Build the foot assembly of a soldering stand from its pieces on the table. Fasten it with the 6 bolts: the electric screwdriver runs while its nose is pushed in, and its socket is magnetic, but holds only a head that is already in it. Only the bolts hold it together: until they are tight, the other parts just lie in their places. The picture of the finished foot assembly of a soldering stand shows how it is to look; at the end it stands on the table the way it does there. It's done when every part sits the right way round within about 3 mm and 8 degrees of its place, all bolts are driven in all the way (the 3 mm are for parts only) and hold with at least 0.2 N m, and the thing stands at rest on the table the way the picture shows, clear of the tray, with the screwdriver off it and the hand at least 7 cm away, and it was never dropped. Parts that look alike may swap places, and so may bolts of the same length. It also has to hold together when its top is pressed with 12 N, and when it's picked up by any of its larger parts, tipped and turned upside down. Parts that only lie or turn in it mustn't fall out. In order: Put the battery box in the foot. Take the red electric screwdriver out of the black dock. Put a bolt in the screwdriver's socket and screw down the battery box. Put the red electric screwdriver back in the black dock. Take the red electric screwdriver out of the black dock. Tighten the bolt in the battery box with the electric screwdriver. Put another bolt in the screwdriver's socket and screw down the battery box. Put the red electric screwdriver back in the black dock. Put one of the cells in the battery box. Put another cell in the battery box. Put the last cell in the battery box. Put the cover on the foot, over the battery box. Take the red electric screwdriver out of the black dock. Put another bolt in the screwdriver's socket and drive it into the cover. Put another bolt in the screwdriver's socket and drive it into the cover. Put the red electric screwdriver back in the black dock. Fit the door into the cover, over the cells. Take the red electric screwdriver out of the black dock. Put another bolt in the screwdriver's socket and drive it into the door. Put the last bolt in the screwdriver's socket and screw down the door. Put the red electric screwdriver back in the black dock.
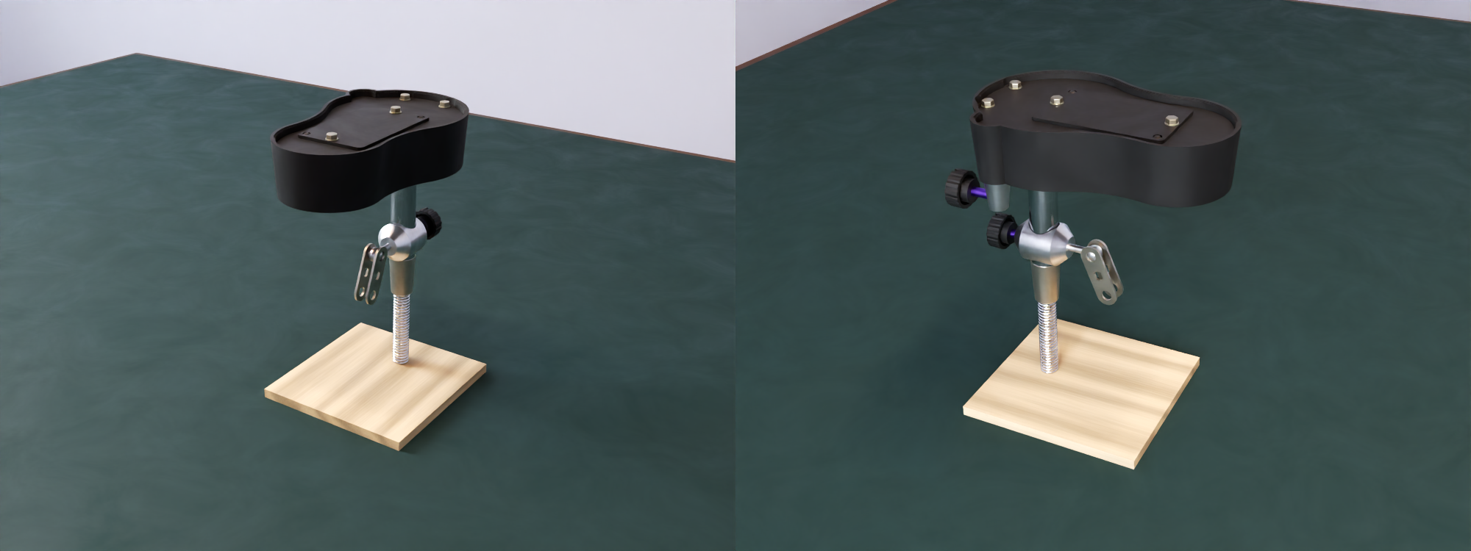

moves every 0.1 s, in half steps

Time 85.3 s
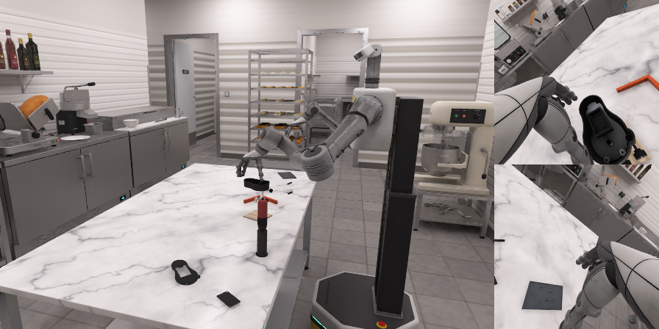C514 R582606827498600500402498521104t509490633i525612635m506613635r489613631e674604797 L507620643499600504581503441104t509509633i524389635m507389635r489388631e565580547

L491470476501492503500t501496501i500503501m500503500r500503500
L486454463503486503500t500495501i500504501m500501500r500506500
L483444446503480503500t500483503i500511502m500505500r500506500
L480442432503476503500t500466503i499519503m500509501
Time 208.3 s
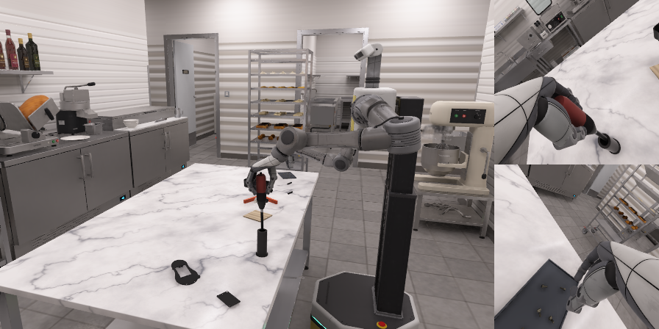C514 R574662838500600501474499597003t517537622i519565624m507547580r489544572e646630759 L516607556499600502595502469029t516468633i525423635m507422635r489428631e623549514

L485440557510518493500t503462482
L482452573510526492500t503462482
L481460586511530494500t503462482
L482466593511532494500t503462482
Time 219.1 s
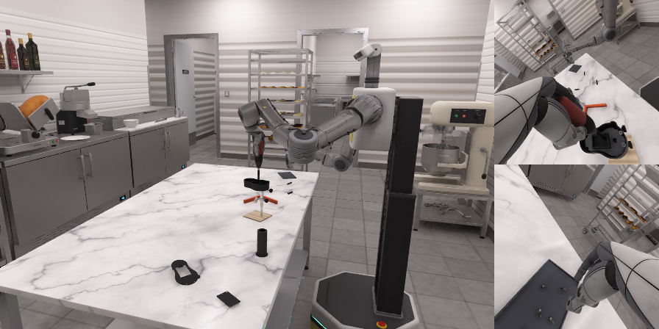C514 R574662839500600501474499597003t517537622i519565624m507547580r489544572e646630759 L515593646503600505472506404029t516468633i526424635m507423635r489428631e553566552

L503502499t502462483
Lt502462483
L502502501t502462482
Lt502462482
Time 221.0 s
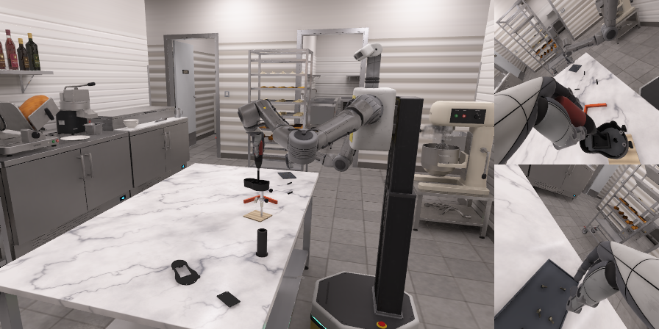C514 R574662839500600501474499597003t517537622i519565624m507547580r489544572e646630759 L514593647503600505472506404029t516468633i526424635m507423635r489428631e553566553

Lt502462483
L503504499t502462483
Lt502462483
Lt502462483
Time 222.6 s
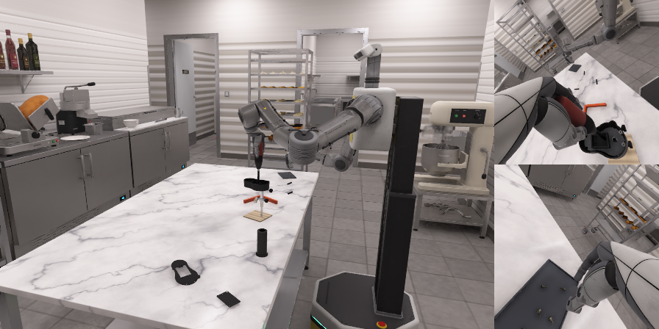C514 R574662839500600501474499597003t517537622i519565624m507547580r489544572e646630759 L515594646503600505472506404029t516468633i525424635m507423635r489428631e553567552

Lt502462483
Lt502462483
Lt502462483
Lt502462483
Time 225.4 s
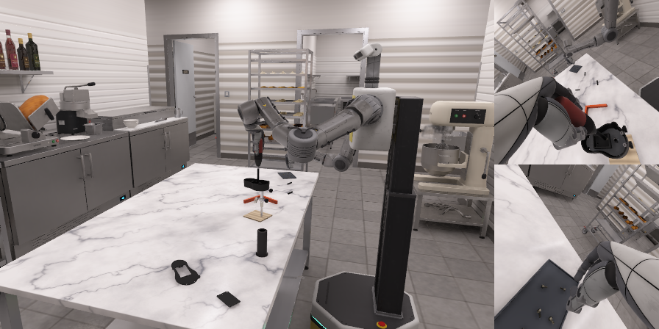C514 R574662839500600501474499597003t517537622i519565624m507547580r489544572e646630759 L514591646503600505472506404029t516468633i525424635m507423635r489428631e552565553

L504488500t502462483
L503476499t502462483
L502468501t502462483
L502466501t502462483
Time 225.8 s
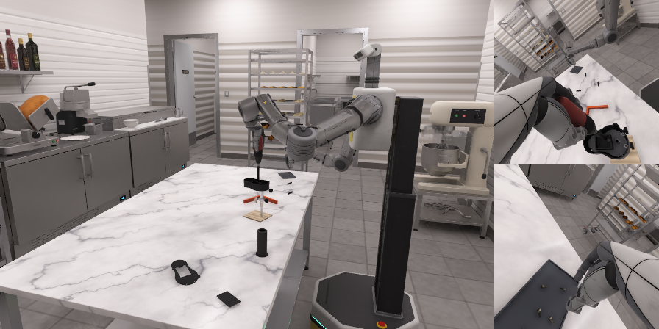C514 R574662839500600501474499597003t517537622i519565624m507547580r489544572e646630759 L514586646503600505472506404029t516468633i526424635m508423635r489428631e552563553

L504474502t502462483
Lt502462483
L503492499t502462483
Lt502462483
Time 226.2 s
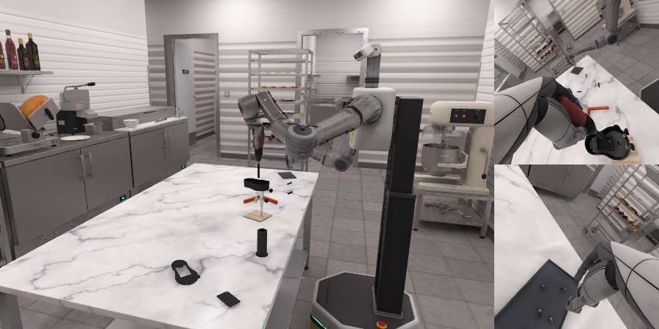C514 R574662839500600501474499597003t517537622i519565624m507547580r489544572e646630759 L514584646503600505472506404029t516468633i526424635m508423635r489428631e551562553

Lt502462483
Lt502462483
Lt502462483
Lt502462483
Lt502462483
Lt502462483
Lt502462483
Lt502462483
Lt502462483
Lt502462483
Lt502462483
Lt502462483
Lt502462483
Lt503462483
Lt503462483
Lt503462483
Lt503462483
Lt503462483
Lt503462483
L502496501t503462483
Lt503462483
Lt503462483
Lt503462483
Lt503462483
Lt503462483
Lt503462483
Lt503462483
L503492499t503462483
L503484499t503462483m499513496
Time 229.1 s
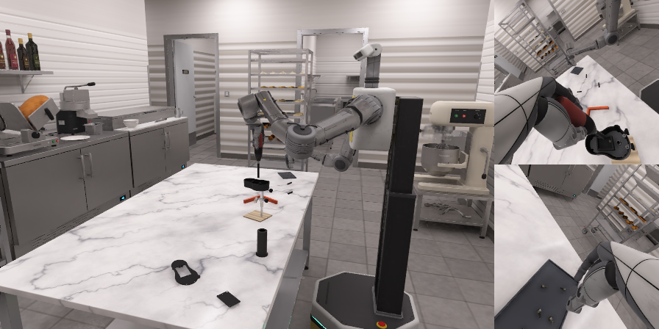C514 R574662839500600501474499597003t517537622i519565624m507547580r489544572e646630759 L514584646503600505472506404029t516468633i526424635m508423635r489428631e551562553

L500472500502494501500t503462483
L497462501502484501500t503462483
L495454502500470500500t503462483
R500500500 L491452505500458500500t503462483
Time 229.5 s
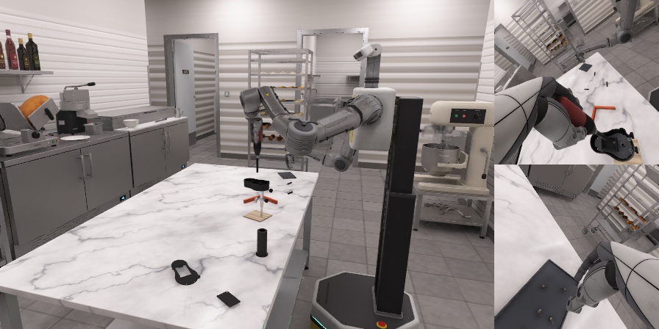C514 R574662839500600501474499597003t517537622i519565624m507547580r489544572e646630759 L513576647502600506487506401029t516468633i526424635m507423635r489428631e551558552

L485462509499450502500t503462483
L480478511499450502500t503462483
R502498501 L482502510500460500500t503462483
L489520506502472501500t503462483m500513495
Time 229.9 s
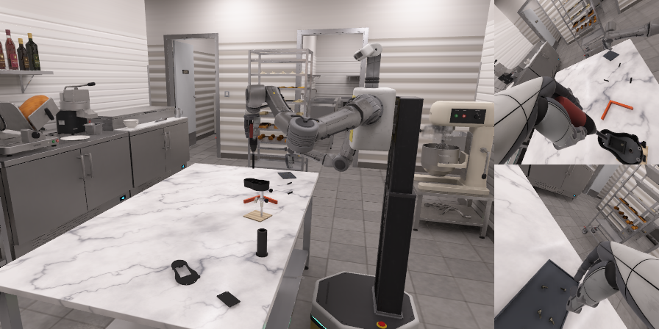C514 R574662839500600501474499597003t517537622i519565624m507547580r489544572e646630759 L509574649500600506519506402029t516468633i525424635m507423635r489428631e551555550

L495534502501486503500t503462483
L500536500t503462483
L502528501500498500500t503462483
L502518501t503462483
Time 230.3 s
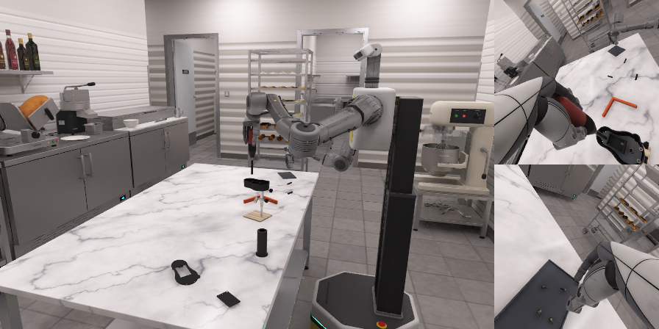C514 R574662839500600501474499597003t517537622i519565624m507547580r489544572e646630759 L508581649499600506523506403029t516468633i525424635m507423635r489428631e553559549

Lt503462483
L504500500t504462483
Lt504462483
Lt504462483
Lt504462483
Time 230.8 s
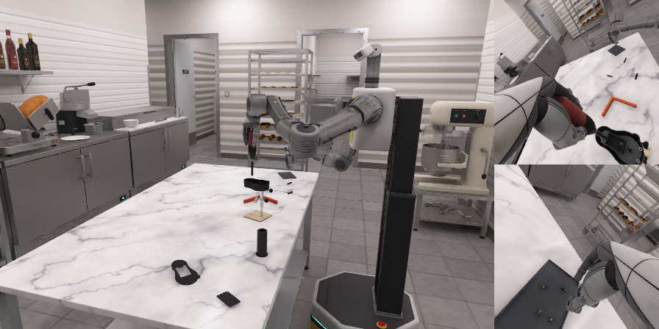C514 R574662839500600501474499597003t517537622i519565624m507547580r489544572e646630759 L508582649499600506523506403029t516468633i525424635m507423635r489428631e553560549

Lt504462483
Lt504462483
Lt504462483
Lt504462483
Lt504462483
Lt504462483
Lt504462483
Lt504462483
Lt504462483
Lt504462483
Lt504462483
Lt504462483
Lt504462483
Lt504462483
Lt504462483
Lt504462483
Lt504462483
Lt504462483
Lt504462483
Lt504462483
Lt504462483
Lt504462483
Lt504462483
Lt504462483
Lt504462483
Lt504462483
Lt504462483
Lt504462483
Lt504462483
Lt504462483
Lt504462483
Lt504462483
Lt504462483
Lt504462483
Lt504462483
Lt504462483
Lt504462483
Lt504462483
Lt504462483
Lt504462483
Lt504462483
Lt504462483
Lt504462483
Lt504462483
Lt504462483
Lt504462483
Lt504462483
Lt504462483
Lt504462483
Lt504462483
Lt504462483
R500504500 Lt504462483
R498512499 Lt505462483
R495522498502502501500 Lt505462483
R493532497 Lt505462483
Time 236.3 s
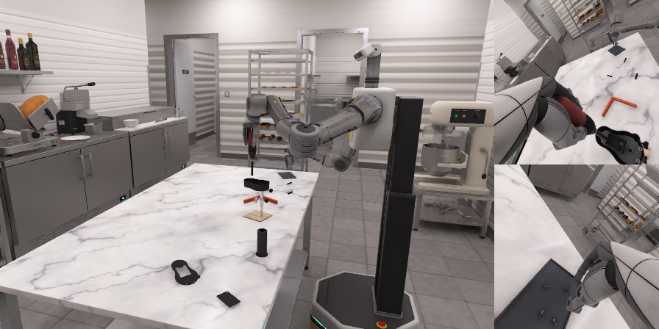C514 R573664839500600502475499597003t517537622i519565624m507547580r489544572e645630758 L508582649499600506523506403029t516468633i525424635m507423635r489428631e553560549

R495534498500502500500 Lt505462483
R498528499500502500500 Lt505462483
R500518500 Lt505462483
R500510500 Lt505462483
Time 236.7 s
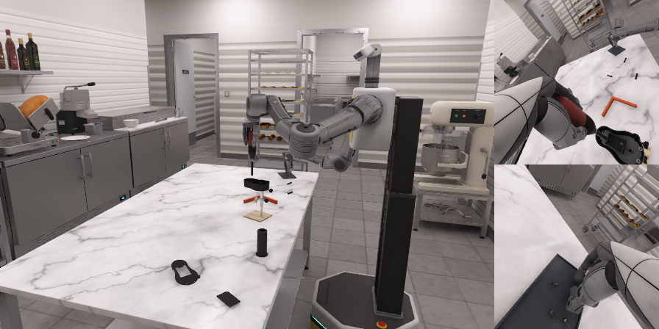C514 R572671838501600502476499597003t517537622i519565624m507547580r489544572e644630757 L508582649499600506523506403029t516468633i525424635m507423635r489428631e553560549

Lt505462483
Lt505462483
Lt505462483
Lt505462483
Lt505462483
Lt505462483
Lt505462483
R502500501 Lt505462483
Lt505462483
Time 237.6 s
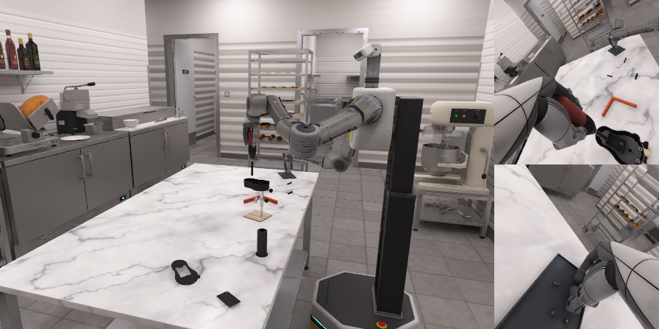C514 R572672838500600502476498597003t517537622i519565624m507547580r489544572e644630757 L508582649499600506523506403029t516468633i525424635m507423635r489428631e553560549

R503500499 Lt505462483
R503502499 Lt505462483
Rt500501500i500499500 Lt505462483
Rt500502499i500498499r500500499 Lt505462483
Rt500504499i500496499m500500497r500500497 Lt505462483
Rt500504499i500495499m500500496r500500497 Lt505462483
Rt500504499i501496499r500500497 Lt505462483
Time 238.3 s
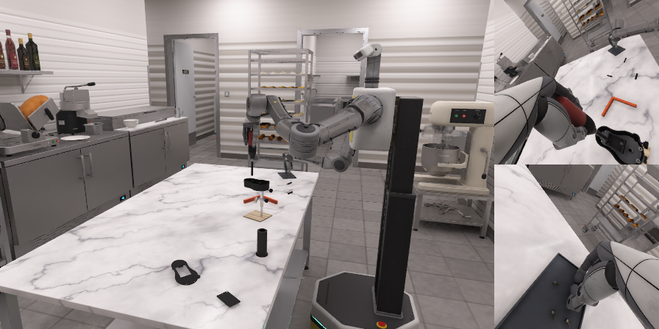C514 R572672838500600502476498597000t518540621i519561622m507547577r489544569e644630757 L508582649499600506523506403029t516468633i525424635m507423635r489428631e553560549

Rt500503499i501497499m500500497r500500497 Lt505462483
Rt500502500i500499500m500500497r500500497 Lt505462483
Rt500502500i500498500m500500497r500500497 Lt505462483
Rt500501500i500499500m500500497r500501497 Lt505462483
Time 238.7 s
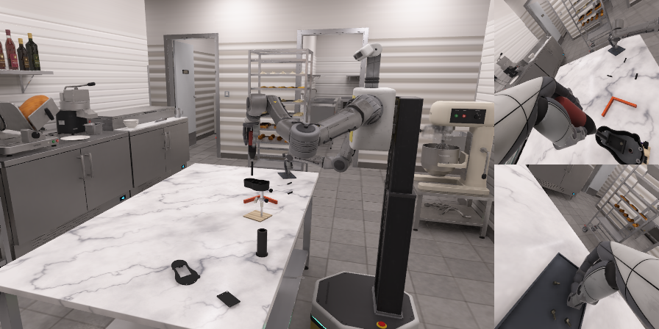C514 R572672838500600502476498597000t519543621i520558622m507547574r489544565e644630757 L508582649499600506523506403029t516468633i525424635m507423635r489428631e553560549

R502500501t500502500i500498500m500500497 Lt505462483
Rt500503500m500501497r500501498 Lt505462483
Rt500503500i500498500r500501498 Lt505462483
Rt500503499i500497499m500501498 Lt505462483
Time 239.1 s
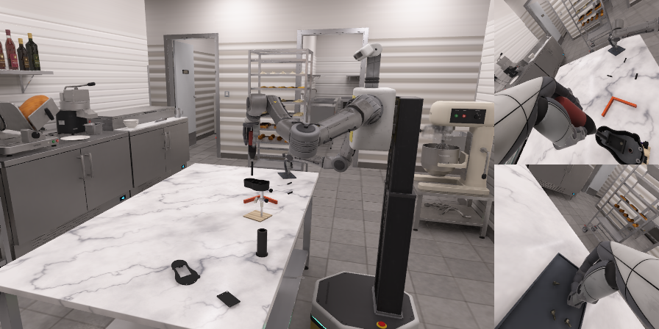C514 R572672838500600502476498597000t519544621i520557622m507548570r489545562e644630757 L508582649499600506523506403029t516468633i525424635m507423635r489428631e553560549

Rt500503499 Lt505462483
Rt500503499 Lt505462483
Rt500503499 Lt505462483
Rt500503499r500501499 Lt505462483
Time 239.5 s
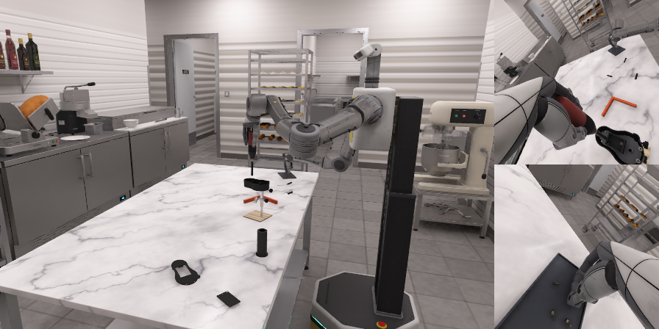C514 R572672838500600502476498597000t519544621i520557622m507548569r489546561e644630757 L508582649499600506523506403029t516468633i525424635m507423635r489428631e553560549

Rt500503499 Lt505462483
Rt500503499 Lt505462483
Rt500503499 Lt505462483
Rt500503499 Lt505462483
Rt500503499e453504457 Lt505462483
Rt500503499 Lt505462483m499513496
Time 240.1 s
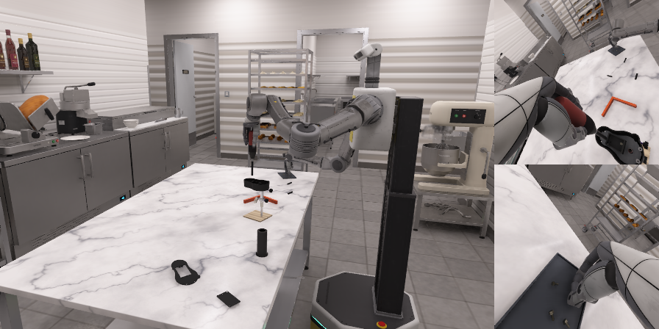C514 R572672839500600501476499597000t519545621i520557622m507548569r489547561e641630754 L508582649499600506523506403029t516468633i525424635m507423635r489428631e553560549

Rt500503499i501497499 Lt505462483
Rt500503499r500500501 Lt505462483
Rt500503499m500500501r500499501 Lt505462483
Rt500503499i500497499 Lt505462483
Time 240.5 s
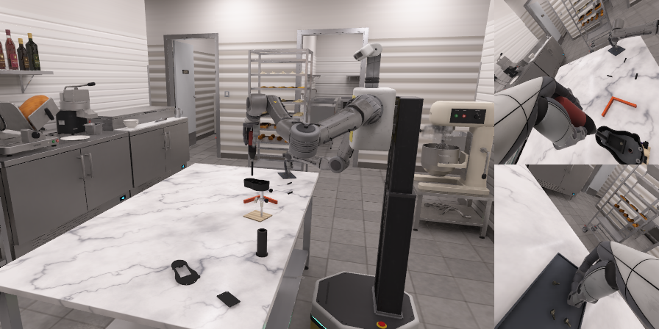C514 R572672838500600502476498597000t519545622i520557622m507548569r489546562e639631752 L508582649499600506523506403029t516468633i525424635m506423635r489428631e553560549

Rt500503499 Lt505462483
Rt500503499 Lt505462483
Rt500503499 Lt505462483
Rt500503499e504500506 Lt505462483
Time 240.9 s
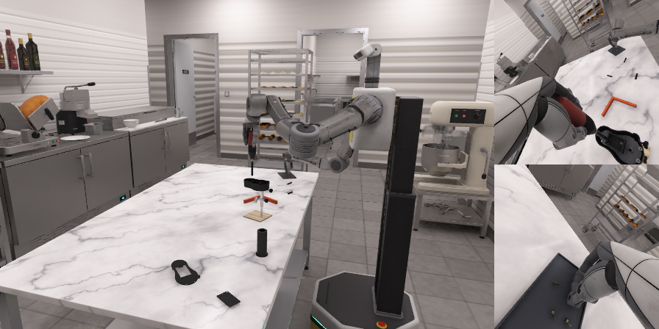C514 R572672838500600502476498597000t519544622i520557622m507548569r489546562e639631752 L508582649499600506523506403029t516468633i525424635m506423635r489428631e553560549

R503498499t500503499 Lt505462483
R503492499t500503499e511498514 Lt505462483
R501486494502498501500t500503499 Lt505462483
R497478481507492499500t500504499e517502501 Lt505462483
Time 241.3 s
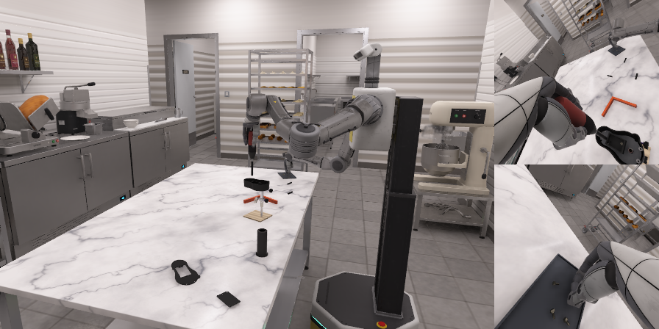C514 R572670837500600503475497597000t519544622i520556623m507548569r489546562e641631753 L508582649499600506523506403029t516468633i525424635m506423635r489428631e553560549

R493474462511484496500 Lt505462483
R488470440519474491500t500504498i500496498m500500499e547510493 Lt505462483
R484474418527466488500t500504498i501496498r500501499e560512488 Lt505462483
R482476404532458488500t500504498 Lt505462483
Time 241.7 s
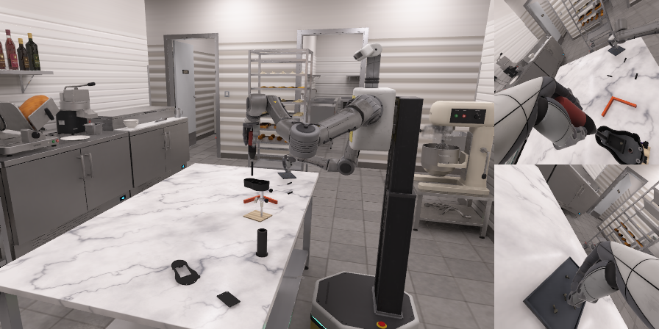C514 R569664824505598520455484588000t519545622i520557623m507548569r489546561e651633751 L508582649499600506523506403029t516468633i525424635m506423635r489428631e553560549

R479476396533454486500t500504498 Lt505462483
R478474393533454486500t500504498 Lt505462483
R480476394533454486500e549504478 Lt505462483
R481478395532454488500 L505490504t505462483
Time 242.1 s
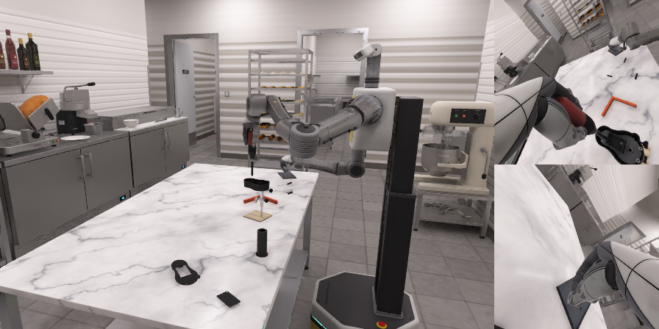C514 R564659803504589545427472563000t519545622i520556623m507548569r489547561e661635744 L508582649499600506523506403029t516468633i525424635m506423635r489428631e553560549

R483478396532452488500 L510484511t505462483i497529489
R483478396531452490500e544498500 L517472525499500502500t505462483
R483480396533452491500 L524462539t505462483
R482482398533452491500e532498492 L533458559t505462483
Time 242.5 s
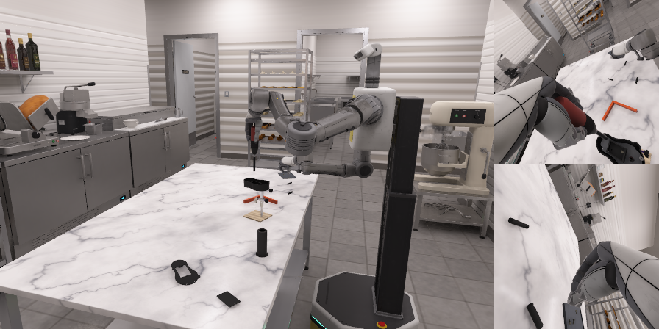C514 R560654782492576565409467527000t519545622i520556623m507548569r489547561e671635742 L511577655499600505524506403029t516468633i527424635m506423635r489428631e550559552

R483484400530450492500i500496499 L540460573t505462483
R484486399530450492500 L545470580t505462483
R487486398531452494500 L549480581t505462483
R486488399530452496500 L552492585t505462483m500513496
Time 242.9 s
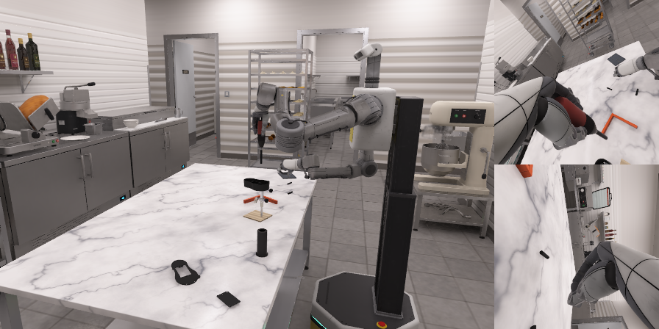C514 R555650761472561574405471488000t519544622i520556623m507548568r489547561e676634743 L520572671499600505524505403028t516468633i527424635m506423635r489428631e542558564

R484492403530450496500t501505498e506492536 L551498587t505462483
R483494407529450498500 L551504587t505462483
R484496409529452500500 L549508586t505462482
R485496408528452502500e484492541 L549516581t505462483
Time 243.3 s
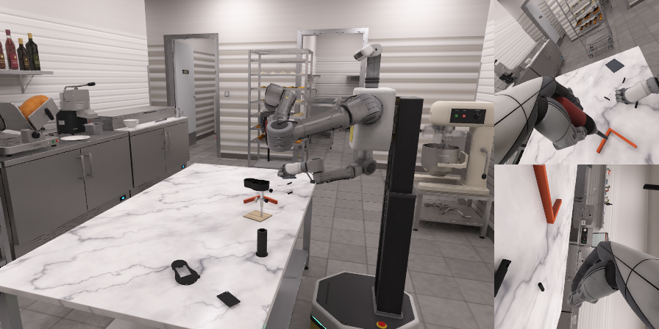C514 R550648741447545572415479451000t519544622i520556623m507548568r489547561e677632749 L530574690499600505524505403028t516468633i527424635m507423635r489428631e535561581

R482496404530452502500 L548522579t505462483
R482498409527452503500 L546530573501502498500t505462483
R486498415524456504500 L542536567t505462482
R489500427520462505500 L538544557t505462482
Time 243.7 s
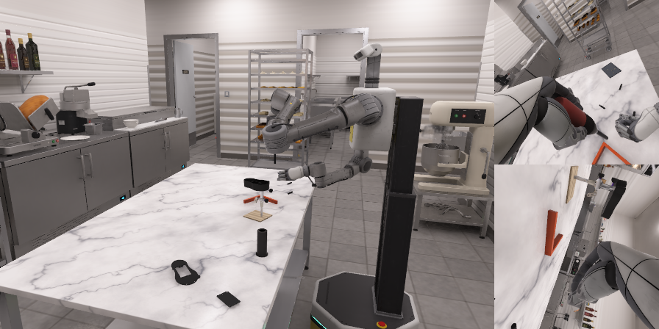C514 R546647722425531559436489424000t519544622i520556623m507548568r489547561e672631755 L539582705500600505523505403028t516468633i527424635m507423635r489428631e532567597

R489500438515468505500 L532548545t505462483
R491498457511476505500 L524550530t505462483
R494498473507484503500e478494519 L515548520t505462483
L508544510t505462482
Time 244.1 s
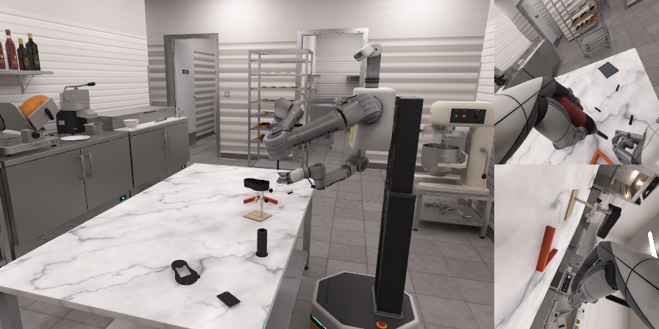C514 R544647714416525549448494415000t519544622i520556623m507548568r489547561e668631758 L543593711500600505523505403028t516468633i527425635m507423635r489428631e534575604

L504536506t506462482
L504524502t506462483
L504512500t506462483
L503502499t506462483
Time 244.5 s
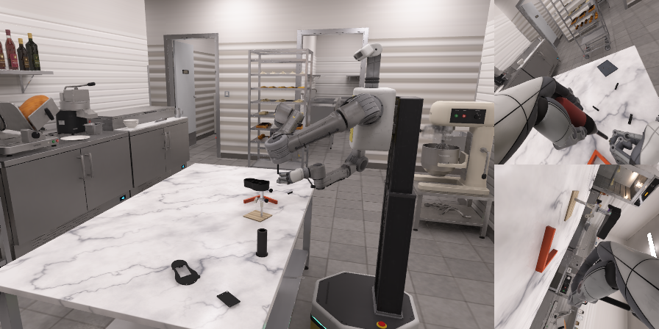C514 R544647714416525549448494415000t519544622i520556623m507548568r489547561e668630759 L543598712500600505523505403028t516468633i527425635m507423635r489428631e536579604

Lt506462483
Lt506462483
Lt506462483
Lt506462483i495529489
Lt506462483
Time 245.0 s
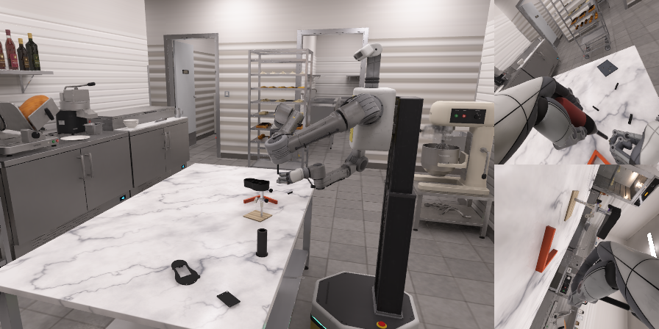C514 R544647714416525549448494415000t519544622i520556623m507548568r489547561e668630759 L543598712500600505523505403029t516468633i525424635m507423635r489428631e536579604

Lt506462482
Lt506461482i497529489
Lt506461482
Lt506462482m501513495
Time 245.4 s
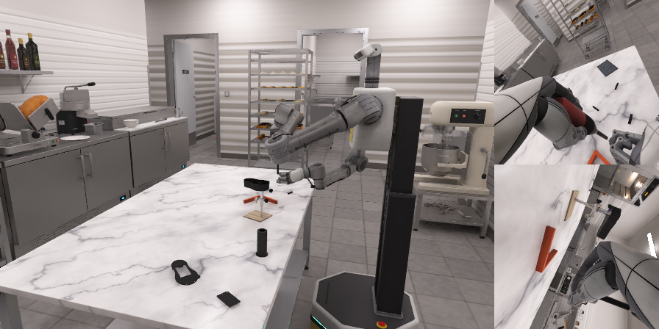C514 R544647714416525549448494415000t519544622i520556623m507548568r489547561e668630759 L543598712500600505523505403029t516468633i525424635m506423635r489428631e536579604

Lt506462482
Lt506462482
Lt506461482
Lt506461482
Lt506461482
L503498497499506502500t506461482
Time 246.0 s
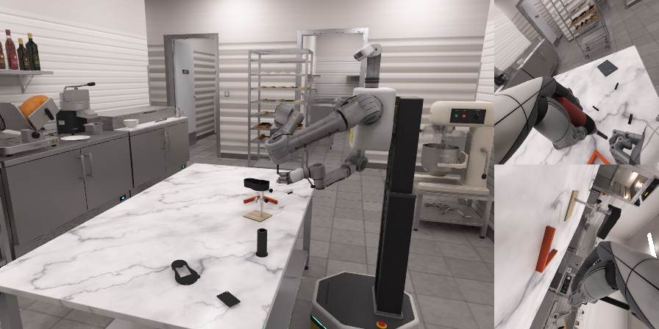C514 R544647714416525549448494415000t519544622i520556623m507548568r489547561e668630759 L543598712500600505523505403029t516468633i526424635m507423635r489428631e536579604

L503500497499514502500t506461482
L502504496502524501500t506461482
L502506496502532501500t506461482
L502506496501536503500t506461482
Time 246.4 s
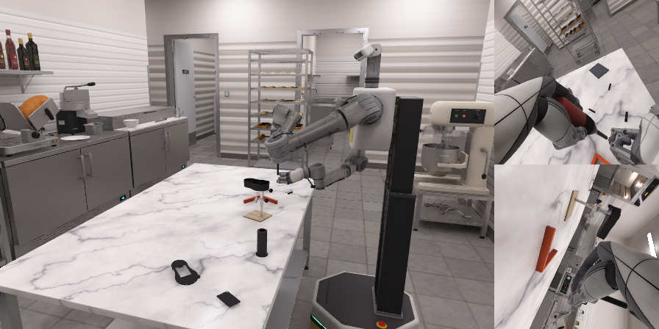C514 R544647714416525549448494415000t519544622i520556623m507548568r489547561e668630759 L543600712500600505507505400029t516468633i526424635m507423635r489428631e536578601

L501506498501536503500t506461482
L503508499499536502500t506461482
L503508497499532502500t506461482
L503508497500526500500t506461482
